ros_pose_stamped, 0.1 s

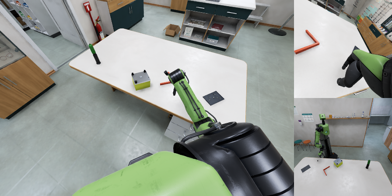R 452 -397 899, -2 13 -99, 12 -98 -13, 20, tips 15 23 124, 15 71 125, 6 43 74, -10 40 66. Base. Head -22 56. Camera 112 -29 1505, 52 -21 -83, -38 -93 0
pose: {position: {x: 0.4522, y: -0.3974, z: 0.8992}, orientation: {x: -0.996, y: -0.059, z: 0.006, w: 0.067}}
gripper: {position: 0.0198}
thumb: {thumb_x: 0.0146, thumb_y: 0.0226, thumb_z: 0.1244}
index: {index_x: 0.0147, index_y: 0.0713, index_z: 0.1253}
middle: {middle_x: 0.0062, middle_y: 0.0434, middle_z: 0.0741}
ring: {ring_x: -0.0099, ring_y: 0.0404, ring_z: 0.0658}
base: {forward: 0.0000, left: 0.0000, turn_left: 0.000}
head: {pan: -0.386, tilt: 0.977}

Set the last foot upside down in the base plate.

pose: {position: {x: 0.4534, y: -0.3971, z: 0.8991}, orientation: {x: -0.996, y: -0.057, z: 0.006, w: 0.067}}
gripper: {position: 0.0204}
thumb: {thumb_x: 0.0147, thumb_y: 0.0229, thumb_z: 0.1244}
index: {index_x: 0.0149, index_y: 0.0707, index_z: 0.1252}
middle: {middle_x: 0.0061, middle_y: 0.0432, middle_z: 0.0740}
ring: {ring_x: -0.0099, ring_y: 0.0405, ring_z: 0.0652}
base: {forward: -0.0273, left: 0.0004, turn_left: -0.034}
head: {pan: -0.385, tilt: 0.975}
